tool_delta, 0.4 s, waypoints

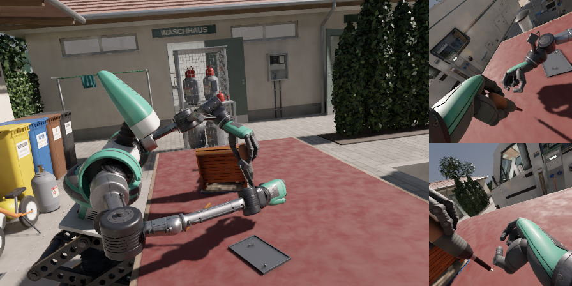R 145 389 938, -9 40 91, 98 -15 16, 6, tips 17 32 106, 18 62 107, 6 43 74, -10 40 66, -21 39 59. L 79 290 982, 13 99 -5, -82 13 56, 25, tips 15 -26 124, 20 -65 125, 4 -66 126, -13 -59 121, -27 -61 109. Base. Camera 481, -2 22 97, 100 9 0

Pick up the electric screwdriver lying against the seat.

R502497502500501502494t501507497i501492497m500500495r500501495l501500497 L476500478507517506485t502469489i500519494m501513494r500500500l500500500 B500500500
